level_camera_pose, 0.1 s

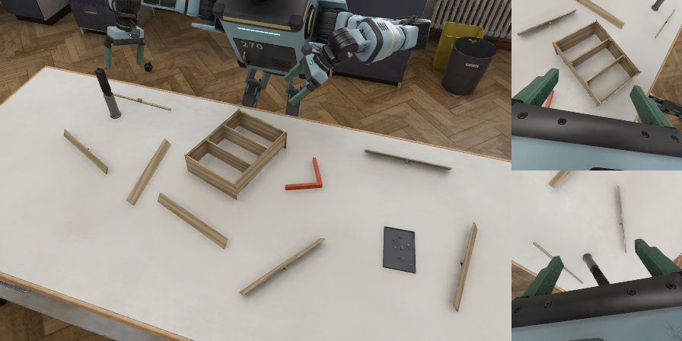R -473 784 1192, -24 94 -26, -64 -35 -68, 110. L 97 780 1026, -70 71 -7, -10 0 100, 110. Base. Camera 1107, -1 75 66, 100 2 0
R382696548476594474436465432110 L524695506430571493490500600110 B500500500

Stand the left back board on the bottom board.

B499480500
